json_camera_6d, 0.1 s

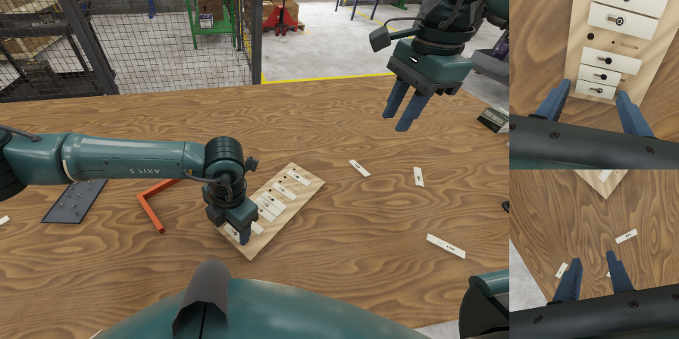R 268 -97 422, 0 69 72, -14 -71 69, 34. L -49 132 498, -1 69 72, 73 50 -47, 64. Base. Camera 480, 0 -69 -72
{"right": {"position": [0.268, -0.097, 0.422], "rotation": [-0.990, 0.097, -0.098, -0.138, -0.713, 0.688], "gripper": 0.034}, "left": {"position": [-0.049, 0.132, 0.498], "rotation": [0.689, -0.519, 0.506, 0.725, 0.499, -0.475], "gripper": 0.064}, "base": [0.000, 0.000, 0.000]}

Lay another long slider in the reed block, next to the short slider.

{"right": {"position": [0.268, -0.097, 0.422], "rotation": [-0.990, 0.097, -0.098, -0.138, -0.713, 0.687], "gripper": 0.034}, "left": {"position": [-0.070, 0.120, 0.477], "rotation": [0.656, -0.540, 0.527, 0.755, 0.475, -0.452], "gripper": 0.086}, "base": [0.000, 0.000, 0.000]}
